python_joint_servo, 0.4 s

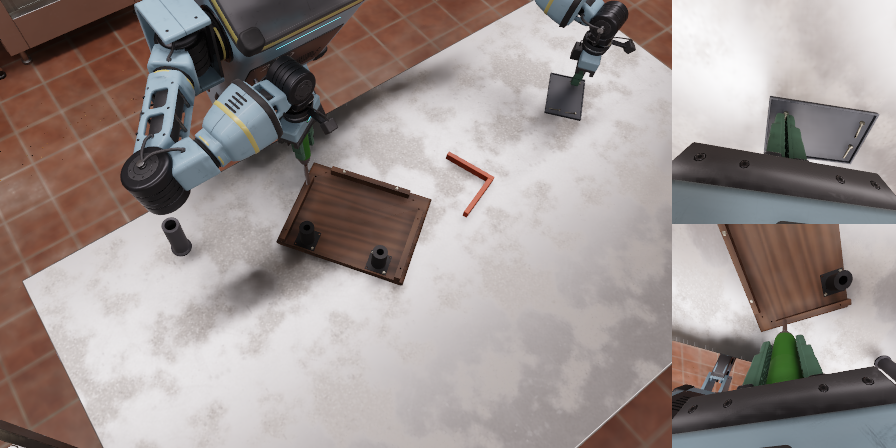R joints 121 41 -75 138 -82 97 -112, 342 -133 947, 5 6 -100, 49 -87 -3, 33. L joints 89 70 -59 56 -100 85 18, 483 669 781, -1 1 -100, 55 -83 -1, 2. Torso joints 354. Base. Camera 986 -524 1961, -39 29 -88, 59 81 1
right.servo_j([2.115, 0.718, -1.306, 2.409, -1.437, 1.687, -1.952])
right.gripper.move(0.033)
left.servo_j([1.546, 1.217, -1.030, 0.984, -1.739, 1.478, 0.310])
left.gripper.move(0.002)
torso.move(0.354)
base.move(0.000, 0.000, 0.000)

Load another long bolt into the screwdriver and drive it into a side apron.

right.servo_j([2.106, 0.724, -1.312, 2.408, -1.434, 1.686, -1.960])
right.gripper.move(0.000)
left.servo_j([1.535, 1.211, -1.032, 0.976, -1.739, 1.465, 0.307])
left.gripper.move(0.000)
